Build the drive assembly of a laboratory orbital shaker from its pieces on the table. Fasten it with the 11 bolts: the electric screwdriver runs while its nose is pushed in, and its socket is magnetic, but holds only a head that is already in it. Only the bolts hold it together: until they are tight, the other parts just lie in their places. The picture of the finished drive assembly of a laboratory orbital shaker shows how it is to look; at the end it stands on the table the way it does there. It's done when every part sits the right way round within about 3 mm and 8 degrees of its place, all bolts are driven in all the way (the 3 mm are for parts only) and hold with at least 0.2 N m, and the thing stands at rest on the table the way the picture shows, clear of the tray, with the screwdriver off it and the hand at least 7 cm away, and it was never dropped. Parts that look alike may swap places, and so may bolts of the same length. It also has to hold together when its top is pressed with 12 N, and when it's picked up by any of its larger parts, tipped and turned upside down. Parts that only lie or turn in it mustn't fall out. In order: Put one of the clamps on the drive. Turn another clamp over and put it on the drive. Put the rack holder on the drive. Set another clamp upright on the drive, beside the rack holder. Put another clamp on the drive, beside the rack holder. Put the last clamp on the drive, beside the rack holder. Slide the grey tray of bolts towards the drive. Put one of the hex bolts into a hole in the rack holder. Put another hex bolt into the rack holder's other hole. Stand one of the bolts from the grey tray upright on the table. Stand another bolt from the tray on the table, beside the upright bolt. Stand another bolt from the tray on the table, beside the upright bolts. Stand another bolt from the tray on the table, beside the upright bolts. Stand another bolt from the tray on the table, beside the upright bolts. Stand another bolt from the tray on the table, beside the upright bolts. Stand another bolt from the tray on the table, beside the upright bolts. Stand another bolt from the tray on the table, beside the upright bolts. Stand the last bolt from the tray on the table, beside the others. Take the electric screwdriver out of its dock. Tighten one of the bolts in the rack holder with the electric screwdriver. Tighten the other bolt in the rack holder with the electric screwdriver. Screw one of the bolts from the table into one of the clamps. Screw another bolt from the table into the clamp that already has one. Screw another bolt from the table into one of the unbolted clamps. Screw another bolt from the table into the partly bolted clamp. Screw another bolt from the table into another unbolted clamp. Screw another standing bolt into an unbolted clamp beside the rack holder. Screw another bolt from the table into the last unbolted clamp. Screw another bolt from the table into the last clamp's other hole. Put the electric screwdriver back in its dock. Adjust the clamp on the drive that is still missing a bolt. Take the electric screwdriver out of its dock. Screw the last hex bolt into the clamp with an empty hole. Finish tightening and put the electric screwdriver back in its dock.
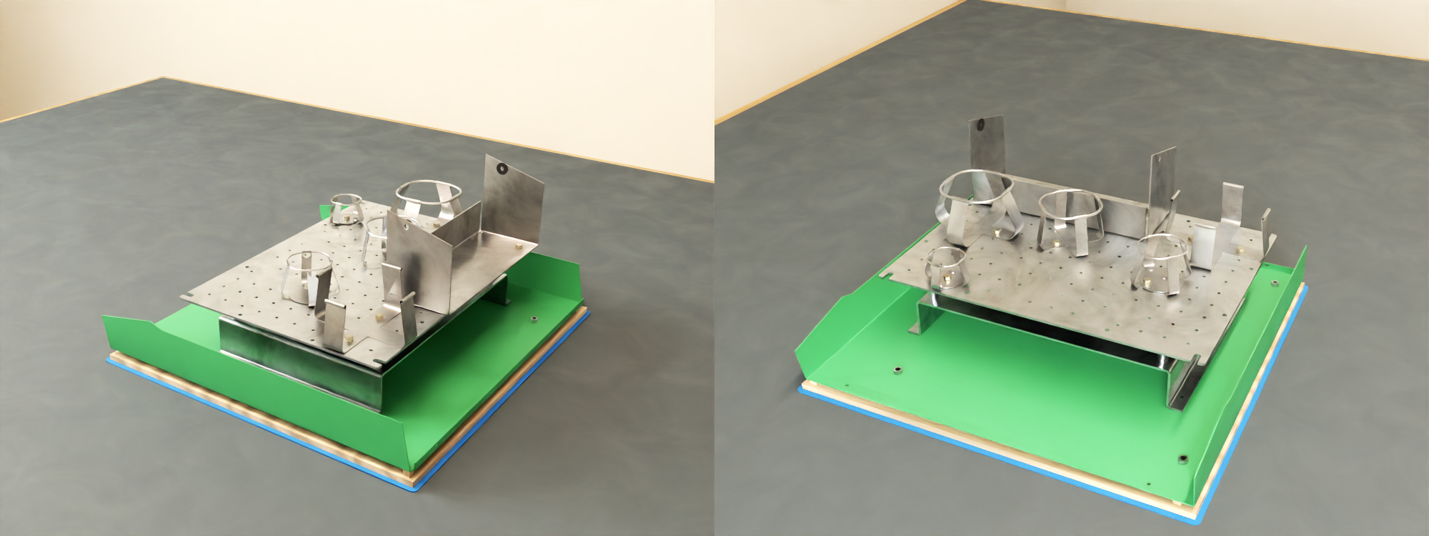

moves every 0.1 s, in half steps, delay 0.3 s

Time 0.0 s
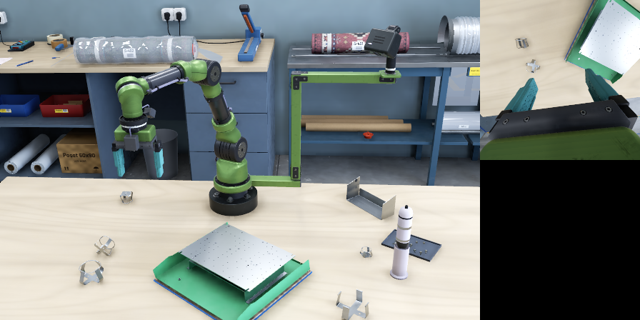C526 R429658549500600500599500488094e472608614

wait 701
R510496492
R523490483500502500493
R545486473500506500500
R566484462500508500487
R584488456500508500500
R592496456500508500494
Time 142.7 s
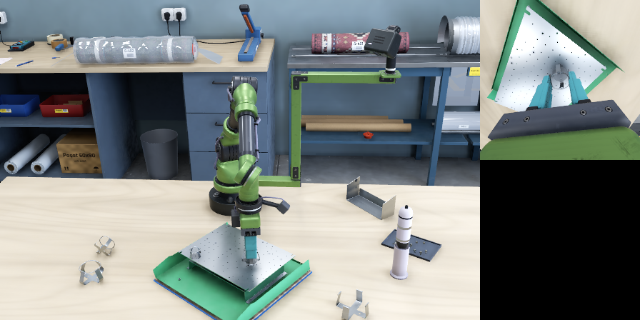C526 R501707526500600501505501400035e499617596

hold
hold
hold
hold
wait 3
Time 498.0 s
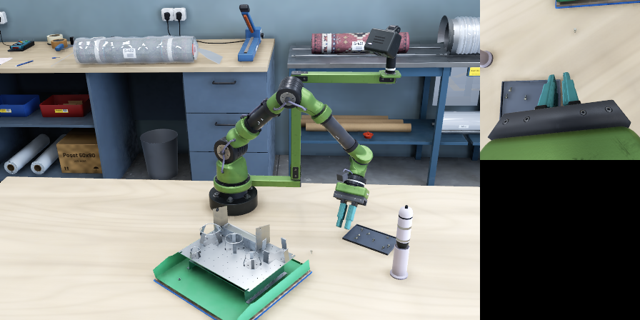C526 R573725581469577443412500547015e535626611

R530516512478478504500e529554483
R514524504489490501500
R504516501496496501500e508522494
R502506501
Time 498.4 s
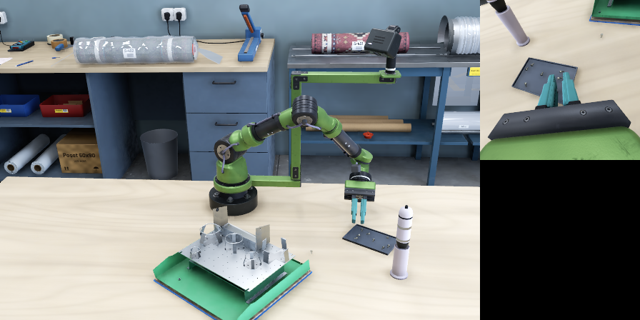C526 R586725587483555418402500520015e545641607

hold
hold
hold
hold
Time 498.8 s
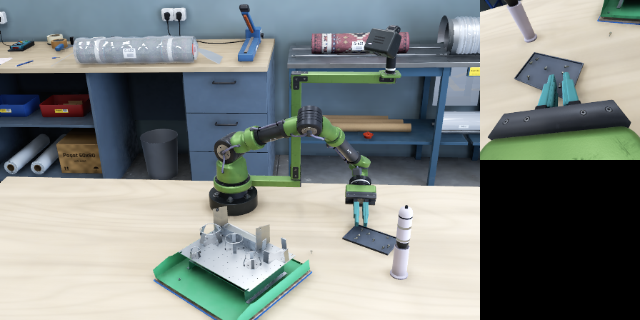C526 R588728588487550414401500515015e548646605

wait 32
R500500500500500500496
R502502499500506500500
R505504497500512500500
R503510497500510500500
R502514499500506500500
R502512501
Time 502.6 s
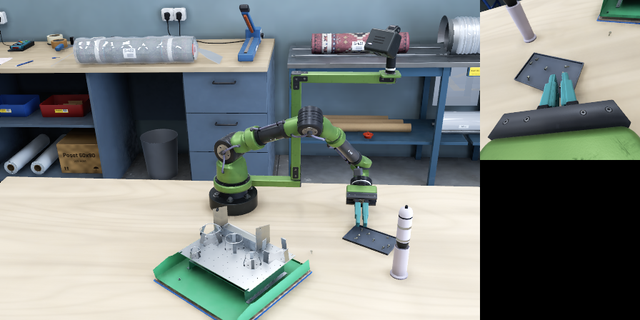C526 R588728588485550415402500518011e548647605

R500506500
hold
hold
Re496506491
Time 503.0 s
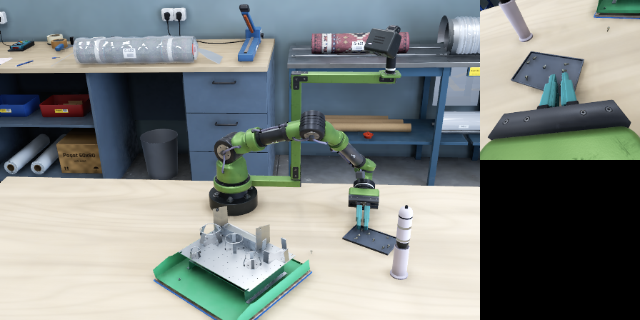C526 R588731587481550415402500522011e550650605

hold
hold
hold
hold
hold
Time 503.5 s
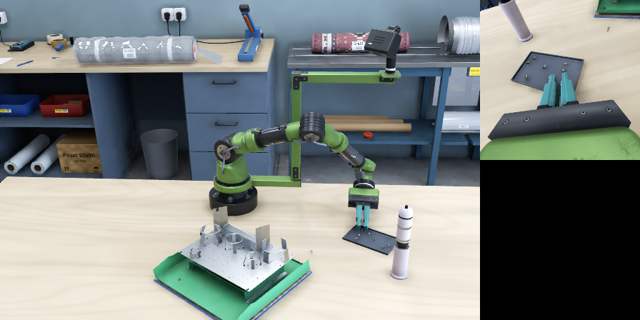C526 R588730587481550415402500522011e549651604

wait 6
R500500500500498500500
R499500502500496500500
hold
hold
hold
hold
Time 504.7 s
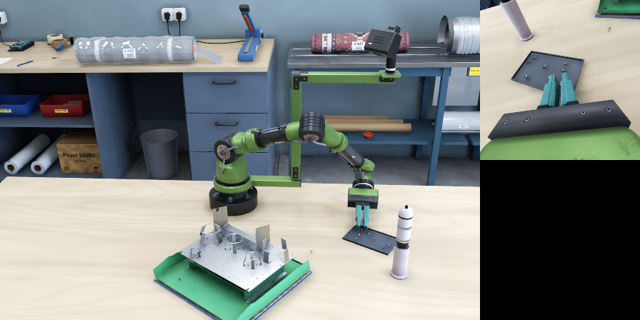C526 R588731588483550415402500520011e549651604

hold
hold
hold
hold
R500500500500500500489
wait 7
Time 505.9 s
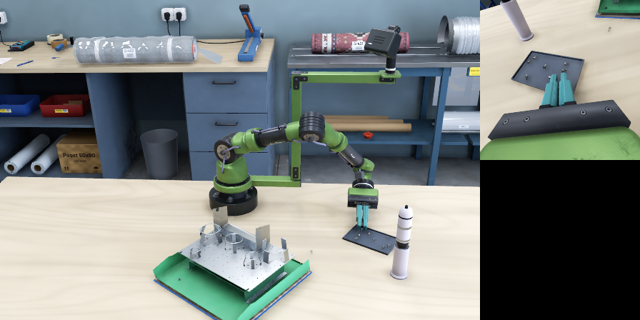C526 R588731588483550415402500520007e549651604

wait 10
R500494500e496502491
R500482500
R493476494504502499500
R481478487513508497500
R464486472524516494500e448482440
R448496461538524489500
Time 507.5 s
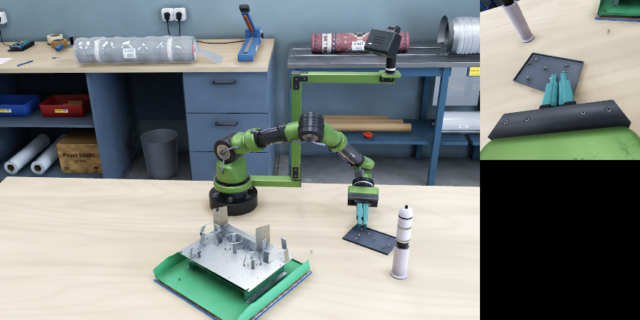C526 R588728588483550415402500520006e548650603

R436502452545528485500
R432504446550532482500e378504401
R428506443551534479500
R429506442550534474500
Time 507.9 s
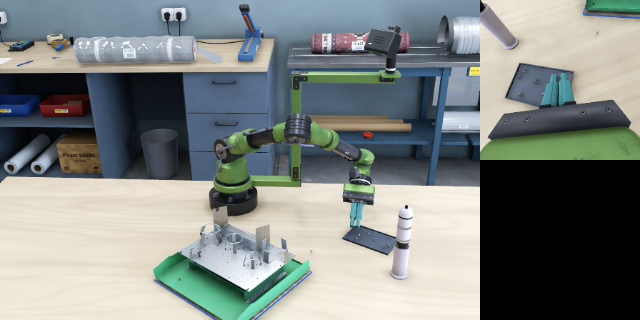C526 R579726581476569431406500533006e537646591

R431504442549534472500e349536437
R435502441548534469500
R437502440544532466500
R437500440541532463500e359560485
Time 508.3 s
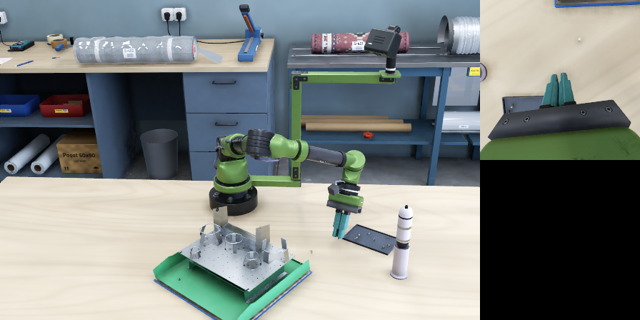C526 R564727569478592468416499555006e509648572

R442498445537532464500
R452498454529526470500
R466508466520518479500
R480524480512512487500
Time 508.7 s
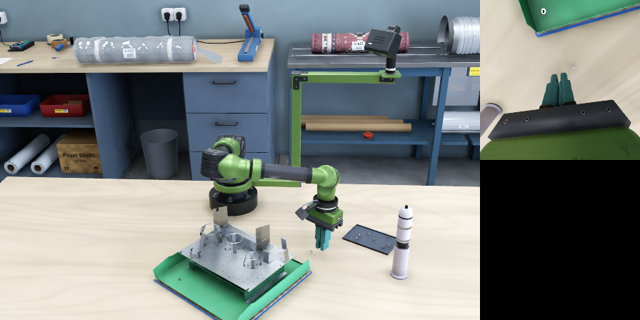C526 R551727556500600502432498573006e477659565

R492532492506506493500e482536499
R498530499
R500520500
R500510500
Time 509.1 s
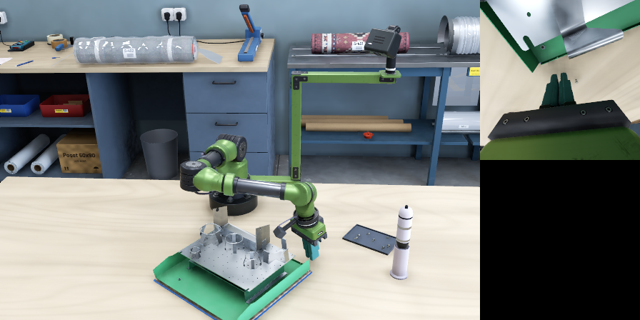C526 R545730550516598515441497581006e462669566

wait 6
R500502500500500500514
R500502500500500500509
hold
hold
hold
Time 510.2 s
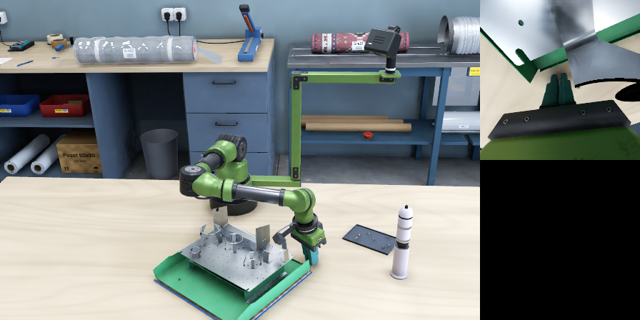C526 R545733550517597516441497581006e461673566

hold
hold
hold
hold
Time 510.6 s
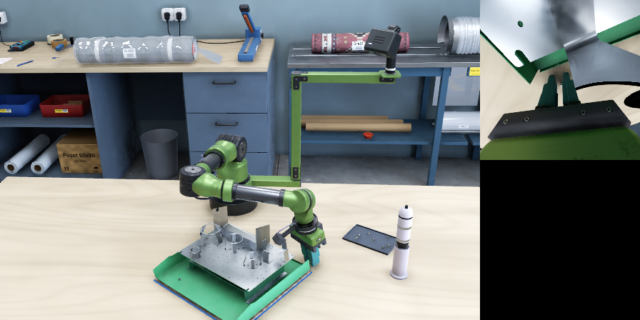C526 R545733550516597515441497581015e461673566

hold
hold
hold
hold
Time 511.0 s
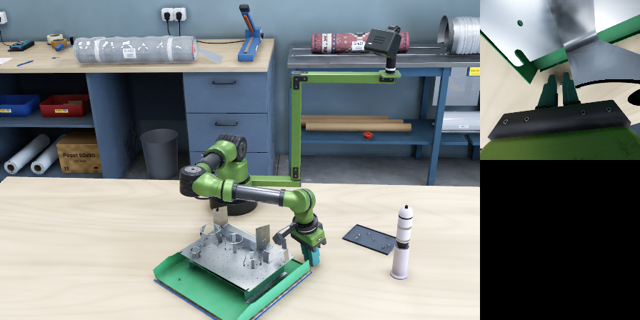C526 R545733550516597515441497581015e461673566

hold
hold
hold
hold
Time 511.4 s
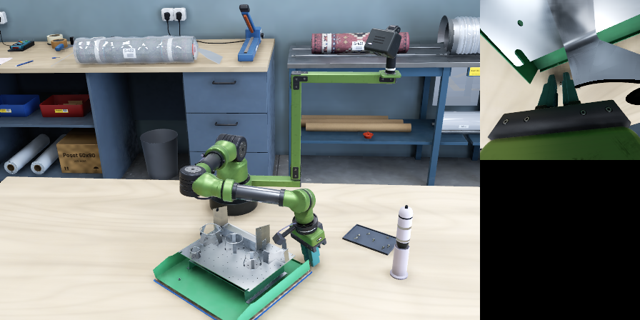C526 R545733550516597515441497581015e461673566

hold
hold
hold
hold
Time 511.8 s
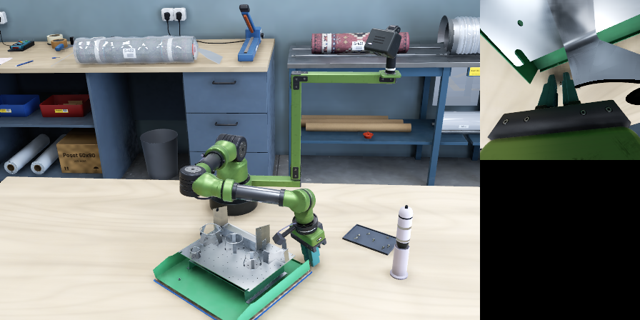C526 R545733550516597515441497581015e461673566

hold
hold
hold
hold
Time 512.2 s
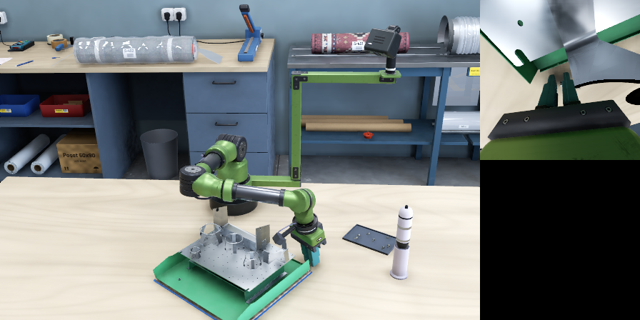C526 R545733550516597515441497581015e461673566

hold
hold
hold
hold
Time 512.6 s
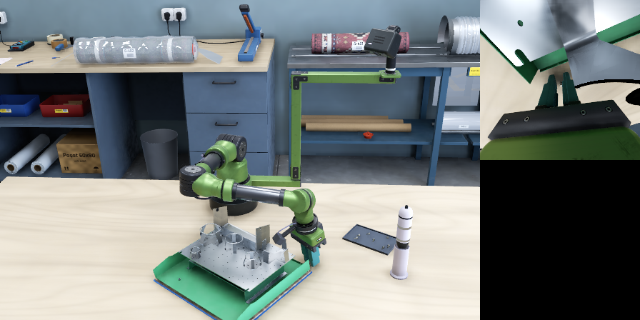C526 R545733550516597515441497581015e461673566

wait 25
R499490502
R499476502
R500466500
R498464499
R500474500
hold
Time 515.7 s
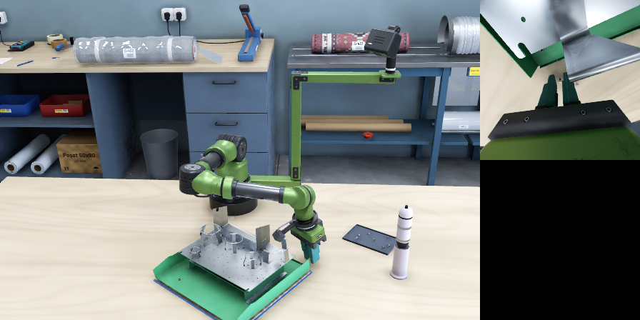C526 R545730551516597515441497581015e461671566

hold
hold
hold
hold
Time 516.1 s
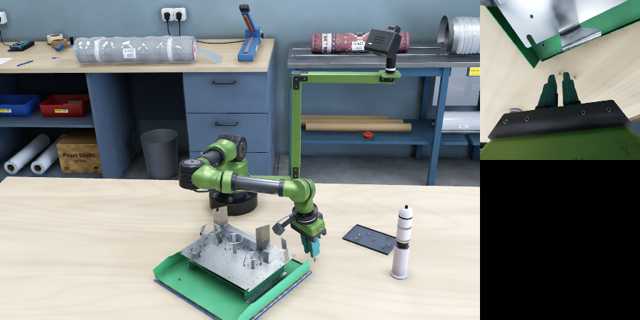C526 R545726550516597515441497581015e461668567

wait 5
Re501488502
Re506456508
Re513430514
Re518420517
Re523422521
Re529426522
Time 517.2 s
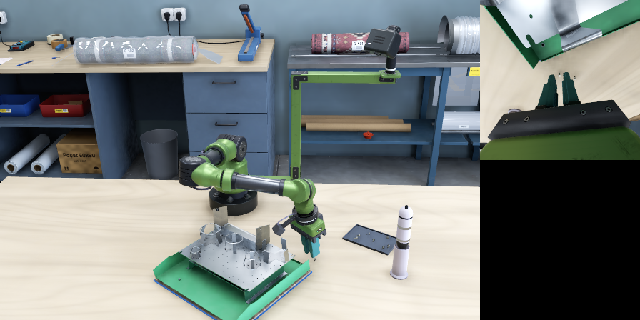C526 R545726551516597515441497581015e462664567

Re534430526
Re538434527
Re542440528
Re546446529
